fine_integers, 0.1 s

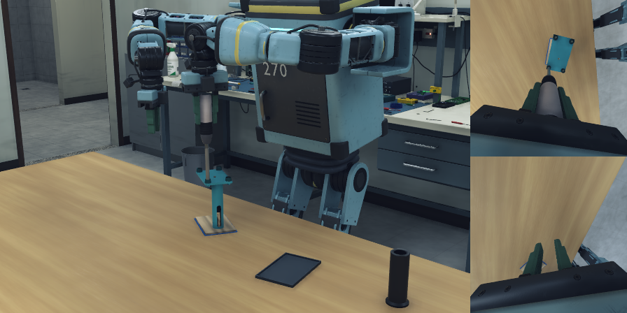R 366 -289 232, 0 0 -100, -87 -50 0, 24. L 425 15 314, 0 1 -100, -87 49 1, 32. Base. Camera 1469 1200 650, -67 -69 -27, -72 70 -1
36562,-28928,23172,27205,-15693,-4,2402,42487,1456,31368,-15792,27151,150,3204,0,0,0

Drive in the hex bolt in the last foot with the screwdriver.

36568,-28914,23171,27204,-15691,-6,2402,42701,1504,31369,-15773,27128,106,4,-7,10,0
